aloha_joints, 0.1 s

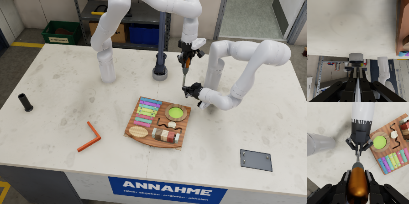R joints 47 36 -54 78 29 79 -51, 170 152 268, 1 2 -100, 77 -64 -1, 34. L joints -21 57 -20 128 -28 53 -14, 186 167 88, -64 -64 -43, 70 -71 0, 4. Camera 1191 87 1103, -65 -7 -75, -11 99 0
[-0.365, 0.989, -0.346, 2.236, -0.489, 0.932, -0.252, 0.04, 0.823, 0.629, -0.939, 1.368, 0.511, 1.379, -0.884, 0.40]

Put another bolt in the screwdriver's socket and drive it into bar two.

[-0.363, 0.992, -0.345, 2.232, -0.488, 0.940, -0.257, 0.21, 0.823, 0.629, -0.938, 1.372, 0.512, 1.375, -0.885, 0.00]
